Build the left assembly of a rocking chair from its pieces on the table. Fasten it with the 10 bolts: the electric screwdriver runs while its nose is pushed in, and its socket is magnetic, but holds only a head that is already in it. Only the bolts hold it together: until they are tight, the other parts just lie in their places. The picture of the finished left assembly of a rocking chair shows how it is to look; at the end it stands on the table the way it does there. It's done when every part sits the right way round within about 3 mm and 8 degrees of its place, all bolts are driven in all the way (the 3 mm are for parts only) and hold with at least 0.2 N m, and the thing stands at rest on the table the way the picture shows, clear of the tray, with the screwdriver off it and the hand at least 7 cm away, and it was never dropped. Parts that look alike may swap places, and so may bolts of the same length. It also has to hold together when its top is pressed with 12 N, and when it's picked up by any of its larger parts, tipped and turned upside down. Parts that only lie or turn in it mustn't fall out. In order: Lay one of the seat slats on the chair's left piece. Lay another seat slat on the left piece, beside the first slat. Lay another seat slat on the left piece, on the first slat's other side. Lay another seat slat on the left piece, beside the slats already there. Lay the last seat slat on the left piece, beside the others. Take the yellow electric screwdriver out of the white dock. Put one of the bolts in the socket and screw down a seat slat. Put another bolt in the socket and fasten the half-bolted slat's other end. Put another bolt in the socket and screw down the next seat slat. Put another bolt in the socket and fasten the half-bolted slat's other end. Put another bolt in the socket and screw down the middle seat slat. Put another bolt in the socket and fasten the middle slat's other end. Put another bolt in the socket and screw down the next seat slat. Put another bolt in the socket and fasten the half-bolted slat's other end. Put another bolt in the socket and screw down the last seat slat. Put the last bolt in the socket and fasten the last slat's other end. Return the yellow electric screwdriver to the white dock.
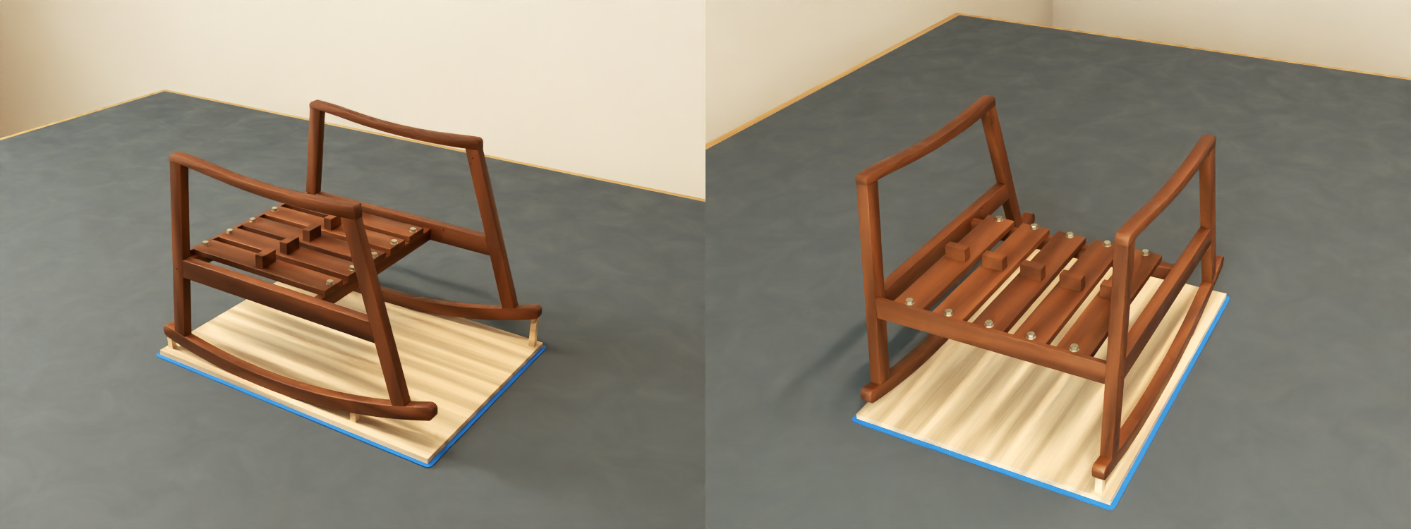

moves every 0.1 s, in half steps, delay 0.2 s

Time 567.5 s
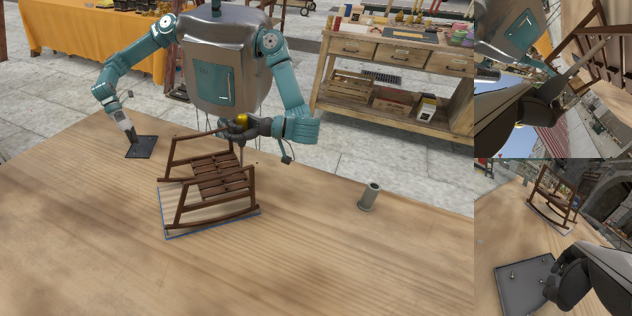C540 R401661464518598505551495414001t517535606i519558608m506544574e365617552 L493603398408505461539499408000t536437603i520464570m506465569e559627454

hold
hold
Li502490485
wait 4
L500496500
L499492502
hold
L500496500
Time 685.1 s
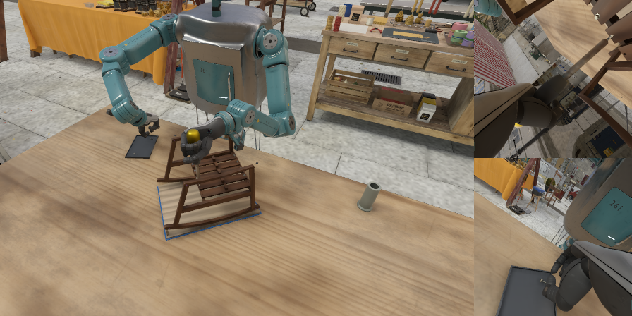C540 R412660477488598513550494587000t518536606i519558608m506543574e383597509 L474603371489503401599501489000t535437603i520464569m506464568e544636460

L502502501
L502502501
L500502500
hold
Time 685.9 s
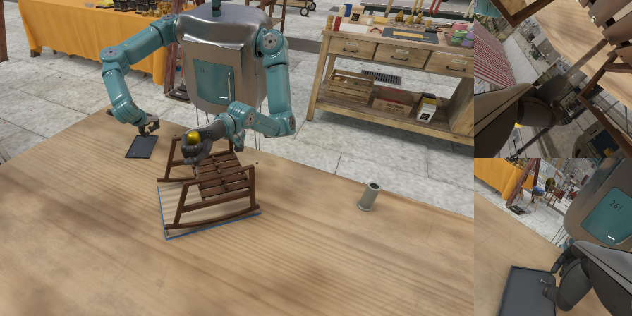C540 R412660477488598513550494587000t518536606i519558608m506543574e383597509 L474604371489503401599501489000t535437603i520464569m506464568e545637461

hold
hold
hold
hold
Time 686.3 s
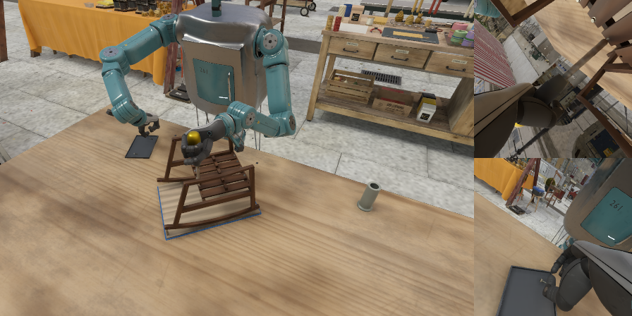C540 R412661477488598513550494587000t518536606i519558608m506543574e383597509 L474604371489503401599501489000t535437603i520464569m506465568e545637461

hold
hold
hold
L499502502
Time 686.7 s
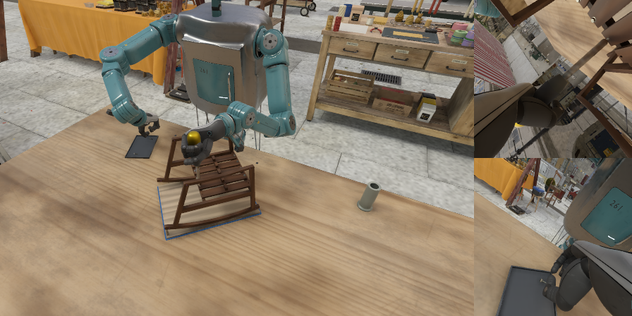C540 R412661477488598513550494587000t518536606i519558608m506543574e383597509 L474604371489503401599501489000t535437603i520464569m506465568e545637461

L500506500m500489490
L500508500
hold
L500508500
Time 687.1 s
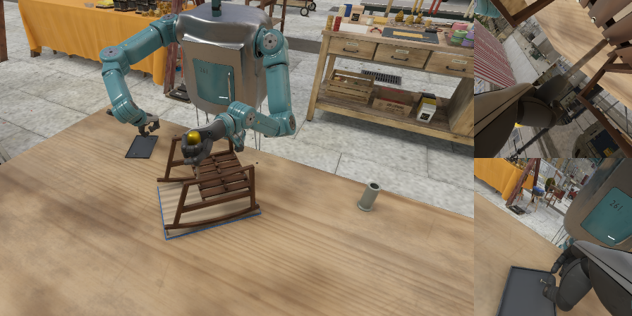C540 R412660477488598513550495587000t518536606i519558608m506543574e383597509 L474605371489503401599502489000t535437603i520464569m505464568e545637461

L498510499
hold
L500508500500500500500
L500508500
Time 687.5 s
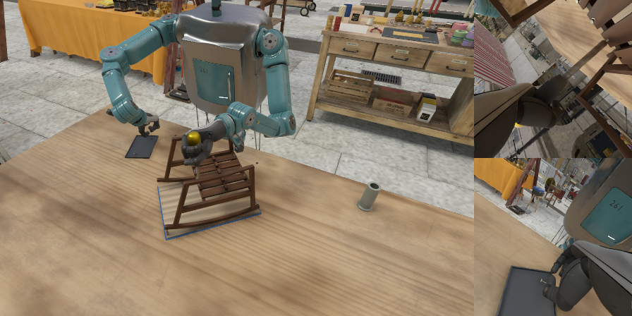C540 R412660477488598513550495587000t518536606i519558608m506543574e383597508 L474605371489503401599502490000t535437603i520464569m505464568e545637461

hold
hold
hold
hold
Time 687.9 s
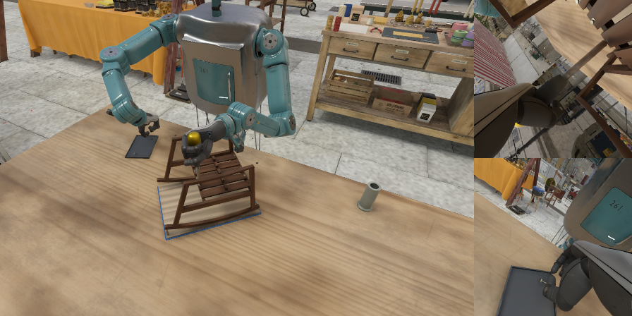C540 R412660477488598513550495587000t518536606i519558608m506543574e383597508 L474605371489503401599502490000t535437603i520464569m505464568e545637461

hold
hold
L500508500e542480484
R500504500
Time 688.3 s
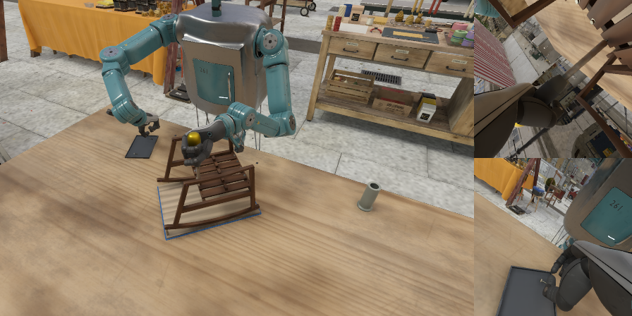C540 R412660477488598513550495587000t518536606i519558608m506543574e383597508 L474605371489503401599502490000t535437603i520464569m505464568e545637461

R500508500 L500510500
R500510500
R500512500
R501512498
